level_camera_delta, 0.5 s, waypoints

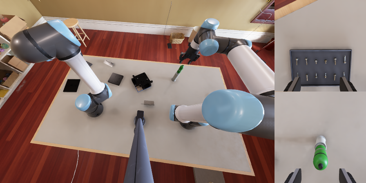R 391 574 532, 0 100 0, 99 0 -13, 58. L -614 746 706, 0 100 1, 51 -1 86, 60. Camera 842, 0 91 42, 100 0 0

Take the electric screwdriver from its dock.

R501585500500500500500
